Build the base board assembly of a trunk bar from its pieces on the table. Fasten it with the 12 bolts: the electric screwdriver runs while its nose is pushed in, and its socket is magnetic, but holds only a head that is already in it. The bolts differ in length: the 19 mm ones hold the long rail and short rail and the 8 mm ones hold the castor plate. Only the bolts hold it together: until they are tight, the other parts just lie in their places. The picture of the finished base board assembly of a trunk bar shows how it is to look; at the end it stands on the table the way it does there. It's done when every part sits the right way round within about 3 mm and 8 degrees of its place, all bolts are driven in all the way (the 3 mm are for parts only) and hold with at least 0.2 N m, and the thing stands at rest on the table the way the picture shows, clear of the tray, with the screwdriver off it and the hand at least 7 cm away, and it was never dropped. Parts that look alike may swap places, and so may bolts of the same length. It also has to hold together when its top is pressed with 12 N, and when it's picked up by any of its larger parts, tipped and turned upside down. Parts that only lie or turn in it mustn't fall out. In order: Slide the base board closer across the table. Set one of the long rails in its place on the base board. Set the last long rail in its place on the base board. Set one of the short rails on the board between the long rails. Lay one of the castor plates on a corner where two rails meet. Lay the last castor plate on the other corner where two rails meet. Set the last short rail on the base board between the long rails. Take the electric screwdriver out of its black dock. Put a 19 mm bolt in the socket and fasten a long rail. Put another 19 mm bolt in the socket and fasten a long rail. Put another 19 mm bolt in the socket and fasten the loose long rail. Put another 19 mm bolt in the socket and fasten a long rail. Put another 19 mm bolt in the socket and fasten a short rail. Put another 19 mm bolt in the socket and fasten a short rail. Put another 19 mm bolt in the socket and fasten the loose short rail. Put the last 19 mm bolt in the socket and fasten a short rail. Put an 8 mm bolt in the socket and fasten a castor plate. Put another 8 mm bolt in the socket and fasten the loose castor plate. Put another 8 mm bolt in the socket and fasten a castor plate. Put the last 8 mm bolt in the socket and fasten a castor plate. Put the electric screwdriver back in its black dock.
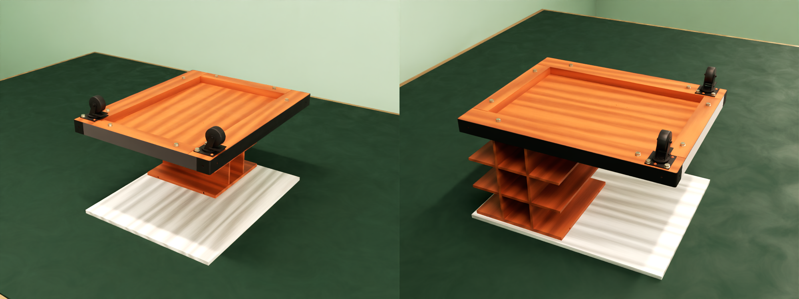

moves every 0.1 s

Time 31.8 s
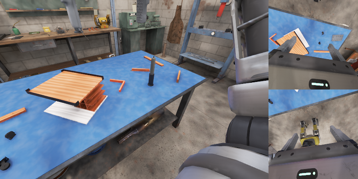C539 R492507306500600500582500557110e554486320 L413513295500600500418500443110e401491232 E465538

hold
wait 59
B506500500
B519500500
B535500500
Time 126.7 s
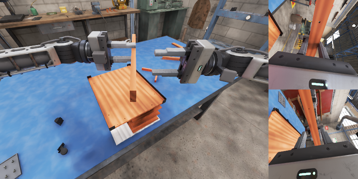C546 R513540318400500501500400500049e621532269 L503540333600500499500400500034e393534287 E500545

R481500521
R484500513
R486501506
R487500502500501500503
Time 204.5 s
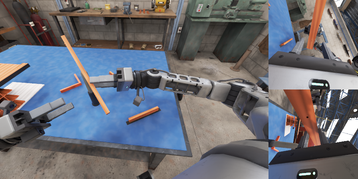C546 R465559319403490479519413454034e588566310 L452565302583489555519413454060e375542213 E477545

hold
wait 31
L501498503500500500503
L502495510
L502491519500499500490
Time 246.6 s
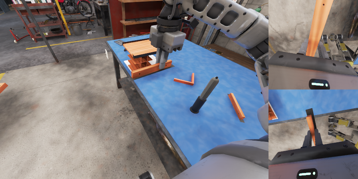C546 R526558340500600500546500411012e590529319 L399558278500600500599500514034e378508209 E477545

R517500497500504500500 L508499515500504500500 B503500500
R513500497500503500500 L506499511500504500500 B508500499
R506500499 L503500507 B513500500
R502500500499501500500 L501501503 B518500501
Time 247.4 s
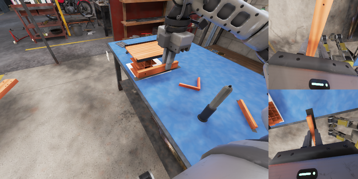C546 R532558339500600500541500409012e595529315 L402558283500600500600500509034e379505215 E477545

L499500500 B541500500
B545500500
B549500500
B552500500
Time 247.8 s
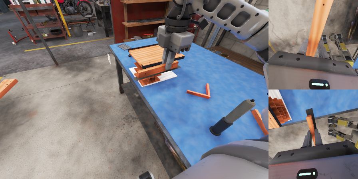C546 R532558339500600500542500409012e595529315 L401558283500600500600500509034e379505215 E477545

B556500500
B559500499
B562500499
B565500500
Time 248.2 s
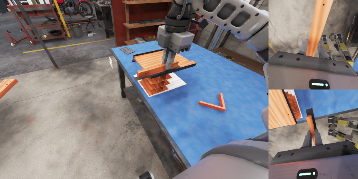C546 R532558339500600500542500409012e596529312 L401558283500600500600500509034e380505211 E477545

B568500500
B570500500
B571500500
B573500500
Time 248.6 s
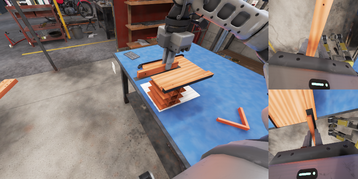C546 R532558339500600500542500409012e597529312 L401558283500600500600500509034e380505211 E477545

B574500499
B576500499
B576500500
B576500500
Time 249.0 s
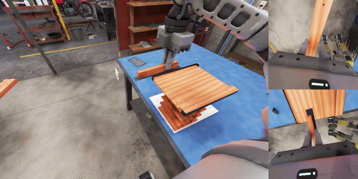C546 R532558339500600500542500409012e597529311 L402558283500600500600500509034e380505211 E477545

B576500500
B576500500
B576500500
B575500499
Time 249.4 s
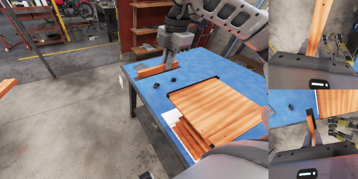C546 R532558339500600500542500409012e597529312 L402558283500600500600500509034e380505211 E477545

B573500499
B572500500
B570500500
B568500500
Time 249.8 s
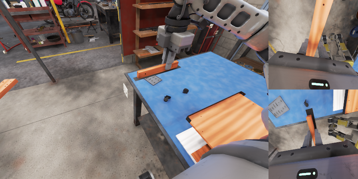C546 R532558339500600500542500409012e595529315 L402558283500600500600500509034e379505214 E477545

B565500500
B562500500
B559500500
B556500500
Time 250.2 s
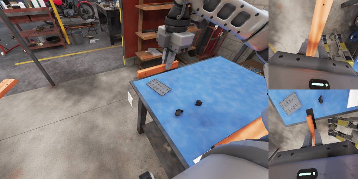C546 R532558339500600500542500409012e596529312 L402558283500600500600500509034e380505212 E477545

B553500500
B549500499
B545500499
B540500500
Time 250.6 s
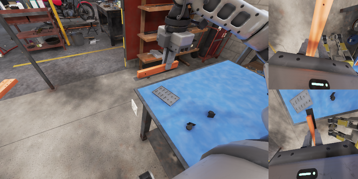C546 R532558339500600500542500409012e596529313 L402558283500600500600500509034e380505212 E477545

B536500500
B532500500
B528500500
B523500500
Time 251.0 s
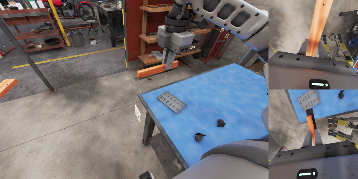C546 R532558339500600499542500409012e596529314 L402558283500600500600500509034e379505213 E477545

B518500500
B513500500
B508500500
hold
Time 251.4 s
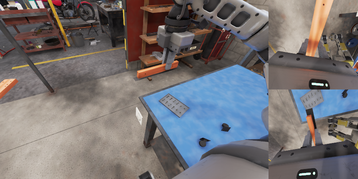C546 R532558339500600499542500409012e595529315 L402558283500600500600500509034e379505214 E477545

R501500499 L501499500 B500500497
R504500499501501500500 L502499502500501500500 B500500492
R507500499 L504500506500502500500 B500500487
R509500499500502500500 L505500508500502500500 B500500481
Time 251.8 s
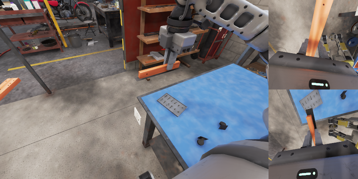C546 R534558339500600500541501409012e596529315 L403558285500600500600500507034e379505215 E477545

R510500498499503500500 L505500508500502500500 B500500475
R510500497500503500500 L505499509501502500500 B500500470
R510500497500502500500 L506500510500503500500 B500500465
R510499497500502500500 L506500509500503500500 B500500460
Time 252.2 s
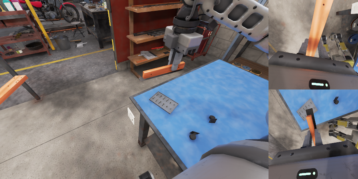C546 R537558338500600500537500407012e600529312 L405558288500600500600500504034e380503220 E477545

R510500497500503500500 L506500508500502500500 B501500455
R510500497500503500500 L505499508501502500500e505494507 B501500450
R509500497500502500500 L505499508500502500500 B500500445
R509499497500502500500 L506499508500502500500 B499500441
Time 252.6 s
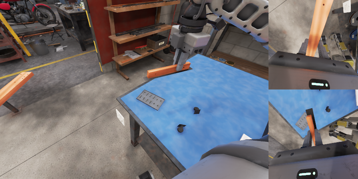C546 R542558336500600500534500406012e601529311 L407557292500600500600500500034e382500221 E477545

R509499497500502500500 L506500507500502500500 B500500437
R508500498499502500500 L505500506500502500500 B500500434
R507501498499502500500 L504500506500502500500 B500500430
R507500497500502500500 L505500506501502500500 B500500427
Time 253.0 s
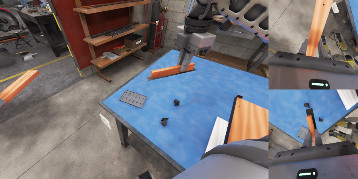C546 R545558335500600500531500405012e603529309 L409558295500600500600500497034e383499224 E477545

R507500497 L505499505501502500500 B500500423
R506500498500501500500 L504499505 B500500421
R506500498500502500500 L503500505500501500500 B500500419
R505500498 L503500504500501500500 B500500417
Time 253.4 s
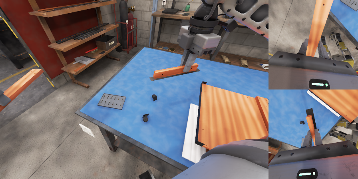C546 R548558334499600500528500404012e605529307 L411557297500600500600500495034e384499226 E477545

R504500498500501500500 L503500503500501500500 B500500415
R503500499 L502500502500501500500 B500500413
R503499499500501500500 L502500502 B500500413
L501499502500501500500 B500500413
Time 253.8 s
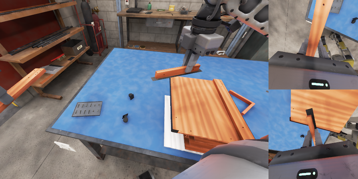C546 R549558334499600500528500404012e609529302 L412558298500600500600499494034e384498231 E477545

R501500499 L501499501 B500500412
B500500412
B500500413
B500500414
